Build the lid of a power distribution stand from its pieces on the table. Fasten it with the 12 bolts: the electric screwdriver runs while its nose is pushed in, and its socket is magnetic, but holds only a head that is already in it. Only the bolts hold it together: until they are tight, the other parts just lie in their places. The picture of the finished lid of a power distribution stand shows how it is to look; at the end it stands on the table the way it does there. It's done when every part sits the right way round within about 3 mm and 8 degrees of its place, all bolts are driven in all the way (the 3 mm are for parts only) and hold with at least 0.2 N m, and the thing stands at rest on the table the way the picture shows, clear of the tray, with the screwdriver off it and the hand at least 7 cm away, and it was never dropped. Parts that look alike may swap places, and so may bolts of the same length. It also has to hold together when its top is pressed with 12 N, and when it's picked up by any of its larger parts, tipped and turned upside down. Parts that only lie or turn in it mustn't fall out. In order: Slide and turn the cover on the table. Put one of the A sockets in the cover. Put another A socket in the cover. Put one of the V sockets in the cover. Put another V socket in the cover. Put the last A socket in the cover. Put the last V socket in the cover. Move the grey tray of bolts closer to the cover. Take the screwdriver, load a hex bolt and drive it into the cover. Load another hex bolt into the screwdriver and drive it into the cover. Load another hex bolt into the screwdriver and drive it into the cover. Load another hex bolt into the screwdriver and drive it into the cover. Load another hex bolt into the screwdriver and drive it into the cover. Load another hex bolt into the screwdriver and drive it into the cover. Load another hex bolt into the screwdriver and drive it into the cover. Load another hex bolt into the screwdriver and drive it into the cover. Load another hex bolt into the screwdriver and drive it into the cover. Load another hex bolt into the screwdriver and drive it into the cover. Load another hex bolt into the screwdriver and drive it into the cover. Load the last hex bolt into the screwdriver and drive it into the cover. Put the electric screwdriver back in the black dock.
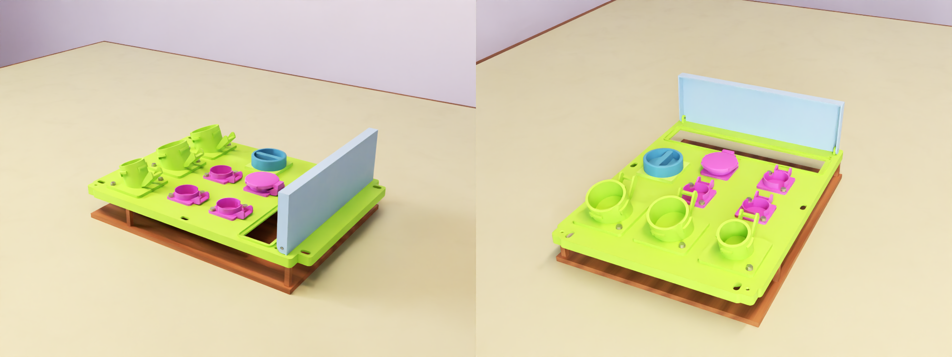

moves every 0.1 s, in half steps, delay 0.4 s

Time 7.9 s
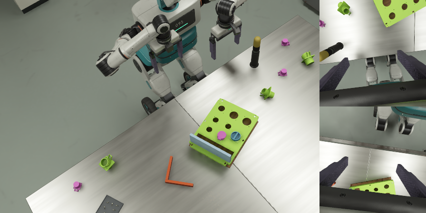C558 R463844519500600501582500557128e399810500 L529841530500600500417500444128e560806590

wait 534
L499500498 B499500496
R493500500500502500500 L494500494500502500500 B495500487
R480500499500506500500 L484500487500506500500 B491500475
R470498498500508500500e470500508 L472498480500508500500 B486500463
R467500501500510500500 L467500476500510500500 B482501451
R466500503499510498500e462500516 L467500479499510498500 B479501442
R469498504500508500500 L467498483499508498500 B477502435
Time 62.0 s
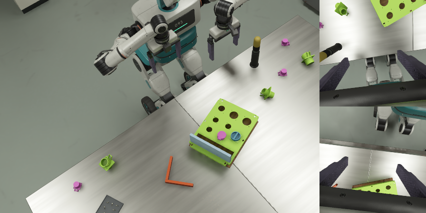C558 R461844520500600501584500555128e396811502 L527841528500600500416499446128e559806588

R473498503500508500500e474498515 L471498486500508500500 B475502429
R480500506500506500500 L479500490498506501500 B473502426
R484500506500504500500 L485500496498504501500 B473502425
R492500503 L490500499 B473502426
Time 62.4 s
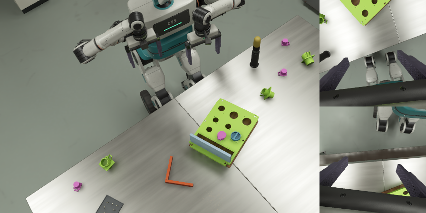C558 R433844529500600500595500533128e370811521 L500841521500600500405500468128e544805576

R500500500 B475501429
R506500498 L507500500 B477501435
R513500494500496500500 L516500499500498500500 B480501443
R519500489501494502500 L526500499500494500500 B483501452
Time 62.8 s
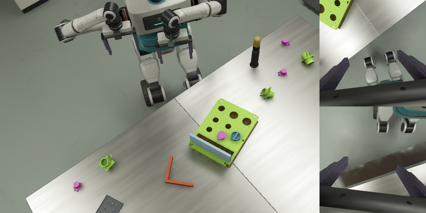C558 R405844548500600500600499506128e343811556 L468840523500600500400500494128e523805567

R522500486501492502500 L530502502500492500500 B487501463
R524500482500492500500e518500473 L534502501500492500500 B491500475
R527500479500490500500 L539500501500490500500 B495500487
R527500479500490500500 L540500499500490500500 B503500497
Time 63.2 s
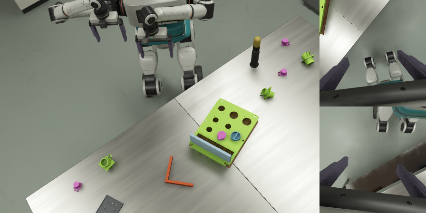C558 R391844567501600500599499489128e329811588 L448840531500600500401500512128e509805563

R525500483500492500500 L536500500501490502500 B517500501
R516502484500494500500e514502481 L525502498 B532500501
R507504488 L511504495502498499500 B545500500
R503502493 L503502498 B553500500
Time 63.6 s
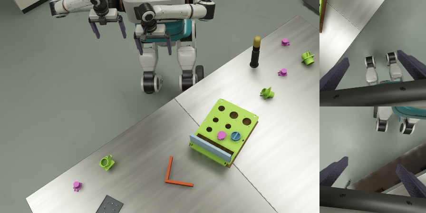C558 R391844570500600501599500489128e329810597 L449840535500600499401500511128e509805562

B556500500
R500500500 B553500500
B545500500
B534500500
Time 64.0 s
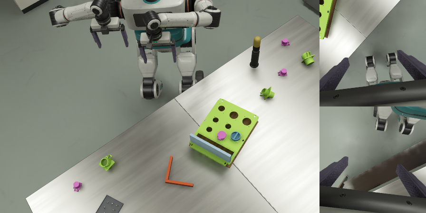C558 R394844552500600500600500493128e332810581 L453841519500600500400500507128e514806550

B519500500
R501498502500498500500 B506500503
R506498501 L508498504498498501500 B500500511
R513498494498496501500 L519498504500494500500 B502500522
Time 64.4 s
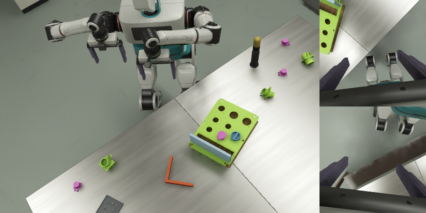C558 R393844530500600501600500493128e331810557 L451841497500600500400500507128e513806527

R522500486500492500500 L532502501500492500500 B506500534
R527502482500490500500 L537502502500490500500 B510500546
R530502484500490500500 L538500506500490500500 B512501556
R530500487500490500500 L534500508500490500500 B513501564
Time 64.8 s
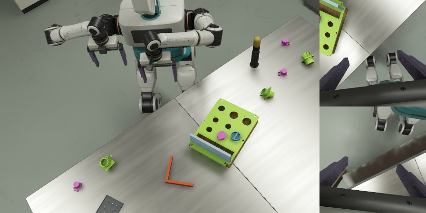C558 R395843526500600501600500496128e331810550 L455840495500600499400500504128e514806523

R525500491500492500500 L530500509500492500500 B513501569
R518500495500494500500 L521498510500494500500 B513501573
R515500497500496500500 L516500509500496500500e512496511 B514501575
R511500498 L511500505 B514501575
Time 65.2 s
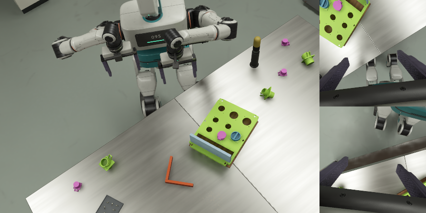C558 R413844512500600501598500519128e344809529 L478841495500600499402500482128e531807531

L504500502501498502500 B514501573
R496500501 L497498499502500499500 B513500568
R490500499 L491500494502502499500 B511500561
R484500498499504498500 L485500488500504500500 B510501553
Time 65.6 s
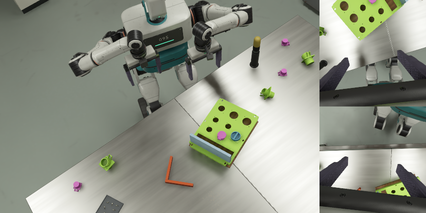C558 R436843502500600501591500541128e368808501 L503841501500600499409500459128e550807550

R481500501499506498500 L483500485500506500500 B508501543
R477500498500508500500 L481500482500508500500 B506500532
R469500497500510500500 L474498476500510500500 B504500520
R466498496500510500500 L471498471499510498500 B502500508
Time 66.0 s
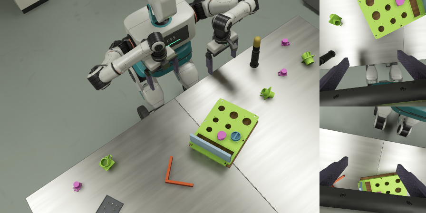C558 R459844496500600501579500561128e392809482 L525841510500600500420500440128e558807567

R468498495500510500500 L474500472499510498500
R473500496500508500500 L478500478500508500500
R484500498500504500500 L487500487
R494500499 L495502496500502500500
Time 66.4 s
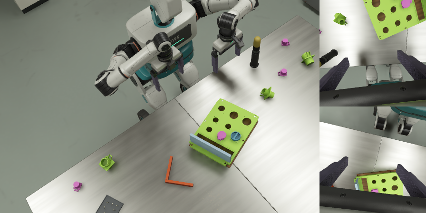C558 R463844495500600501578500562128e400810474 L529840510499600500422499438128e559806572

R498500501
L500500500
R500500500 L499500498
hold
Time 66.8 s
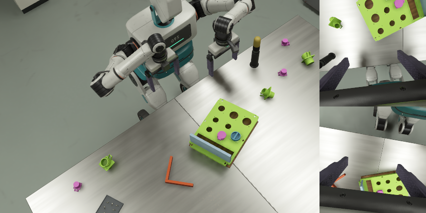C558 R458844494500600500581500558128e395811474 L525840506500600500419500442128e554806567

hold
hold
hold
hold
hold
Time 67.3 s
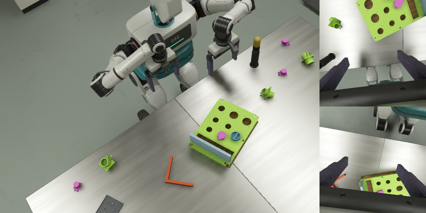C558 R458844494500600501581500558128e395811474 L524841506500600500418500442128e554806567

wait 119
R500500500500500500460 L500500500500500500460
R490506492500504500460 L502510489497502499460
R477514480500512500460e463506506 L504524473493502497460e499496503
R458526463500522500500e433506516 L508546454489504495500e497488507
R441536451500528500460e415510523 L511562437484506491460
R433542443500530500474e413522525 L513570426482508491470e503518486
R431542440500532500500 L515570422482508491500
R432542442500534500500 L515568422482506491500
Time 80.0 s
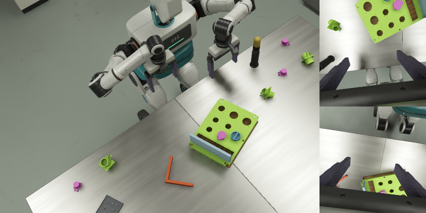C558 R456845492500600501584500555105e391812474 L525843503501600498418499443114e554806567

R432544442499534503500e441548516 L514568421482506491500
R432544442499532503500 L514570421481508489500e500544471
R434542441498532501500 L514572423481508489500
R433544439498534501500 L512574425482506491500
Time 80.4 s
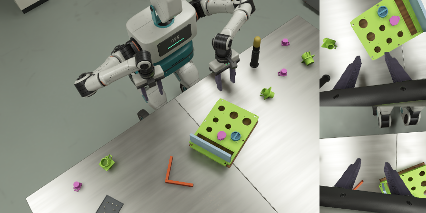C558 R442854480500600501594499535062e373817479 L528858488507599486415498448062e554809564

R433544439499534503500 L512572425481506489500
R434544441499532503500 L512568425481506489500
R435542442498532501500 L512564425481506489500
R432540442498532501500 L511552437484506491500
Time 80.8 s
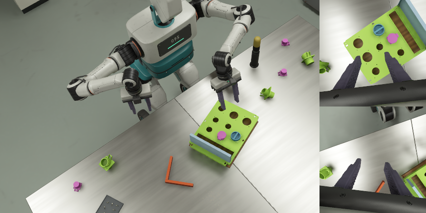C558 R427863468500600501600500510062e361828483 L531873471513595473412498453062e553818557

R431540440498532501500 L509538456488504493500
R434542441498532501500 L507522474492502496500
R434544441498532501500
R434544441499534503500
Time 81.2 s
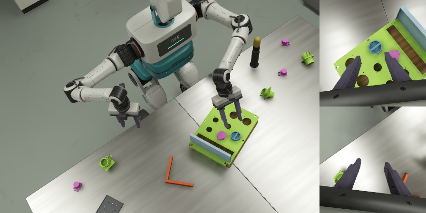C558 R414872456500600502599500487062e353838487 L533887457518591461410499456062e550827551

R434542441499534503500
R436542440497532502500
R434540441497532502500
R445532450498526501500
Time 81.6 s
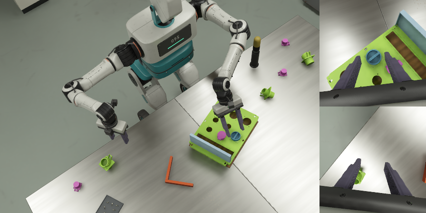C558 R397883441500600502592501461062e349843491 L534894449521587455409500459062e548831549

R461524463498518501500
R479512480497510502500
R494504492
hold
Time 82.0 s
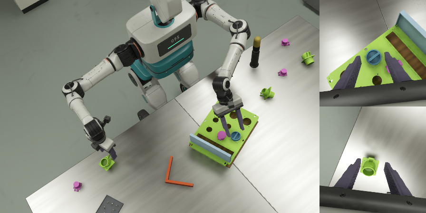C558 R382892429499600502579502438062e349845492 L534894449521587455409500459062e548831549

hold
hold
R500498500
hold
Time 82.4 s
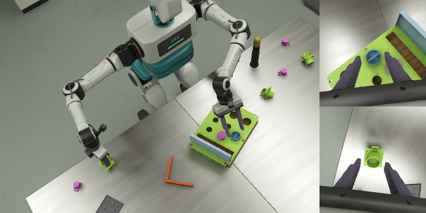C558 R376896424499600502573502432062e349844491 L534894449521587455409500459062e548831549

hold
hold
hold
hold
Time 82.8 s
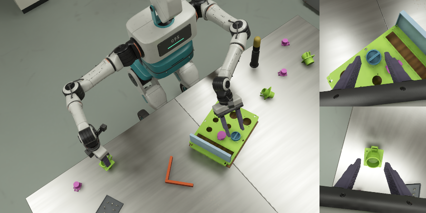C558 R377896424498600501573502432062e349844491 L534894449521587455409500459062e548831549

hold
hold
L501506497
L502516489
L504526485
L504528485
L504524488
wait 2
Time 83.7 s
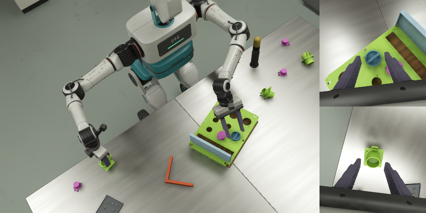C558 R376895424498600501573502432062e349844491 L535896447521587455409500459062e547832548

L500500500500500500472
hold
hold
hold
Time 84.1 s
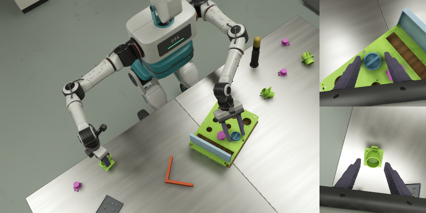C558 R377896424498600501573502432062e349844491 L535900445521587455409500459062e546835546

hold
hold
hold
hold
hold
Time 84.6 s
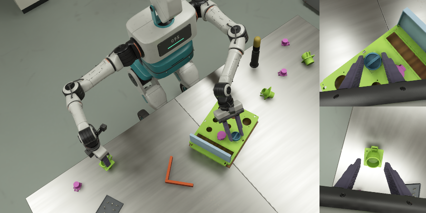C558 R377895424498600501573502432062e349844491 L535900445521587455409500459047e546835546

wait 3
L500502500
L503502512500490500500
L510502529500480500500
L517502544500470500500
L522502550503466501500
L520502552503464501500
L519502554503464501500
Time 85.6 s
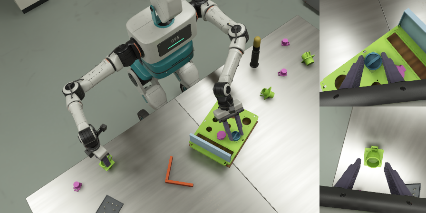C558 R376896424498600501573502432062e349844491 L535900446522586455410500457046e546835547

L520502559503464501500
L518502555502464499500
L513502556502464499500
L513502559504464499500
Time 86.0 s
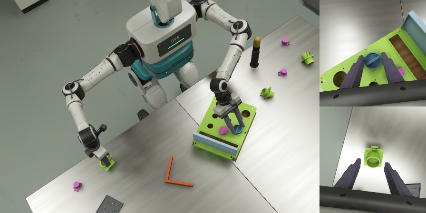C558 R376896424499600501573502432062e349844491 L539900456533586461424499435046e549831550

L512502557506464501500
L509500557503464501500
L507500558502466499500
L506500556502466499500
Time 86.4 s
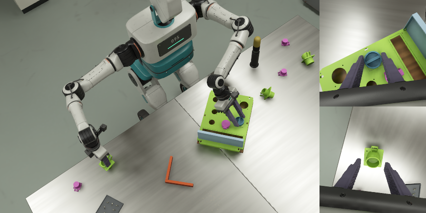C558 R376896424498600501573502432062e349844491 L542900466540586468440499420046e552829552

L504500553503464501500
L502500554503464501500
L501500552502466499500
L500500553500466500500
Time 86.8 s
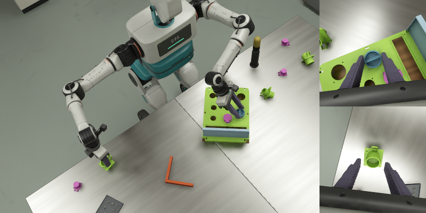C558 R377896424498600501573502432062e349844491 L545900479547586482465499406046e553827553

L497500550500468500500
L498500544502472499500
L500500529502482499500
hold
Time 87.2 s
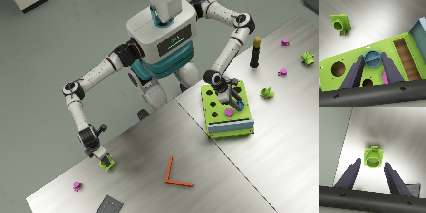C558 R377896424498600501573502432062e349844491 L545900491550586495490500400046e553826554

L501500504501496502500
hold
L500500500
hold
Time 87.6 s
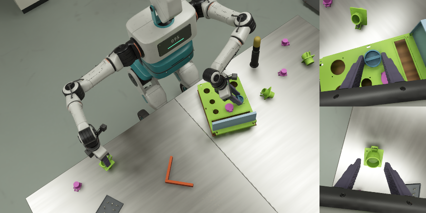C558 R376896424498600501573502432062e349844491 L545900498551586503506499400046e554826555

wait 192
L500500500502500499515
hold
hold
hold
hold
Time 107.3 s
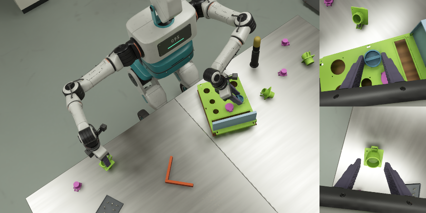C558 R377895424498600501573502432062e349844491 L545900499550586503507500400046e555826555

hold
R500506500 L497496499
R502522499501502497500 L487478499
R502534499 L485464503498500501500
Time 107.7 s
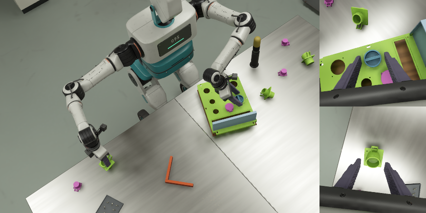C558 R377895424498600501573502432062e349844491 L545900498551586504507500400061e554826555

R500538500 L501464512498500504500
R500530500500500500472 L524468525500500507500
R500516500 L549470542501500512500e550478560
L567470554500500514500
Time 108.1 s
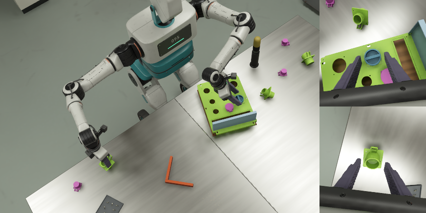C558 R377899424499600502572501431062e349845491 L543897498550586504507500400061e554825555

L577468561499498517500
L581468564499498517500
R500500500 L580468562498500516500
L578468563500500514500
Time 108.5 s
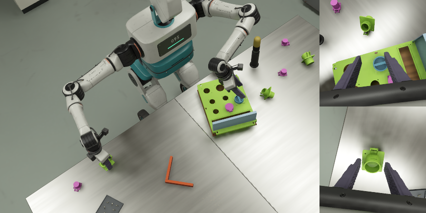C558 R377904424500600502572502431061e349845492 L551890505545589503507500400061e560820563

L576470563501500516500
L576472563501500516500
L573472559498498516500
L567472554499498513500
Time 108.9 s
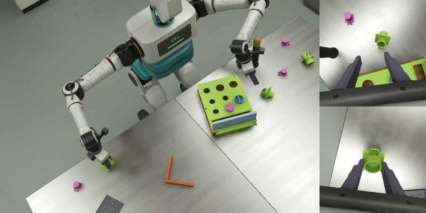C558 R377904424500600502572502431045e348845492 L566884517534594502507499400061e574820585

L556478544499500510500e504502545
L540486531500500507500
L520494516
hold
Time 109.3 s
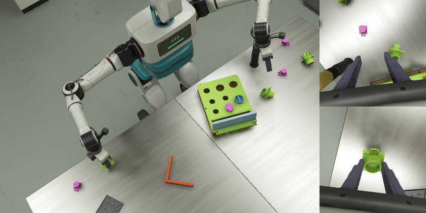C558 R377904424500600502572501431045e348845492 L584876532520598501508499400061e579823603

hold
hold
hold
hold
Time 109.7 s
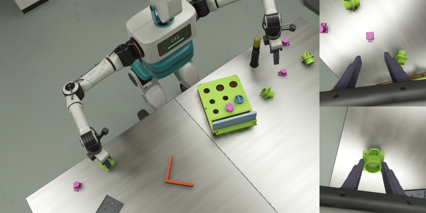C558 R377904424500600502572502431045e348845492 L592874538516599500507499400061e580824611

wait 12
R500494500
R504476502500502500500
R513458508500506500500
R531452520500512500500
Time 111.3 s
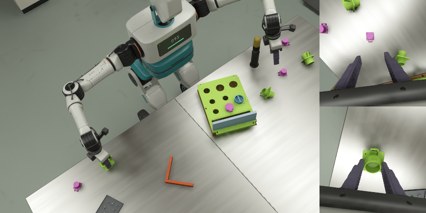C558 R377904424499600502572502431045e348845492 L592874538516599501508499400061e580824611

R549460534501520502500
R572474546504530502500
R586488553506536501500
R588496556504538499500
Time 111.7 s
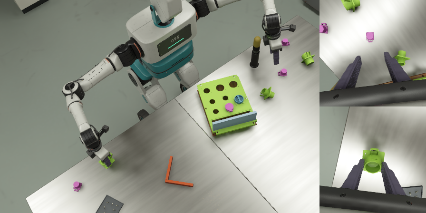C558 R379898425500600501570501429045e349845492 L592874538516599501508500400061e580824611

R588498556503538501500
R589496558503538501500e519480482
R591494557506538501500
R588494556504538499500
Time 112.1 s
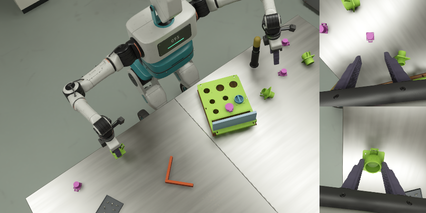C558 R395893435498600504551504414045e350844490 L592874538516599501508500400061e580824611

R585496556503538501500e534476475
R587494558504538502500
R588492556504538502500
R588496556504538502500
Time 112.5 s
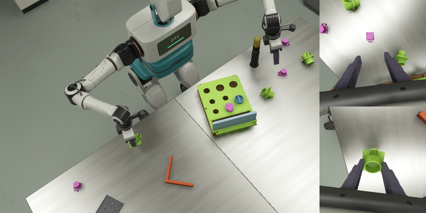C558 R414892448498600506525507403045e354840486 L592874538516599501508499400061e580823611

R588496559504538502500
R588496559504538502500e564464474
R588494559502538503500
R588492556502540503500
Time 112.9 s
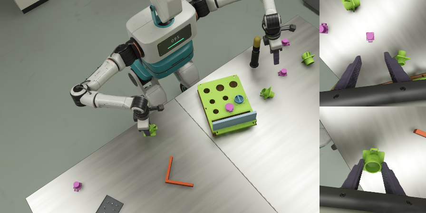C558 R431891459497600508500508400045e363834479 L592874538516599501508500400061e580824611

R588492556502540503500
R587494555502538503500
R588496556502538503500e584466492
R588494556502538503500
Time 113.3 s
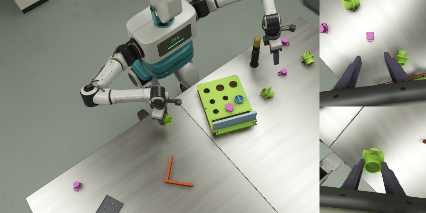C558 R450890472497599511471510405045e378827473 L592874538516599501508500400061e580824610

R588492556502538503500
R588494559502538503500
R588492559503538505500
R588492556503538505500e592476525
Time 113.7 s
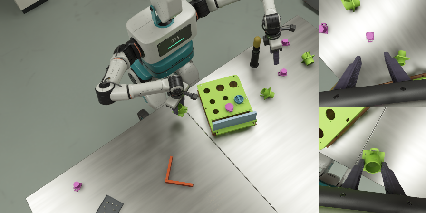C558 R471888486496599514441509420045e397820470 L592874538516599501508500400061e580824610

R587492555502536506500
R585492556501536504500
R584494557502538506500
R585496556503538505500
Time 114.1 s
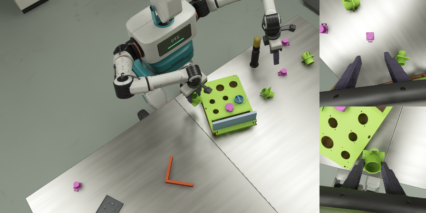C558 R491887499496598517420507440045e418815472 L592874538516599501508500400061e580824610

R580498552503534505500
R563502540501528504500
R543510529499520503500
R522522514500510500500
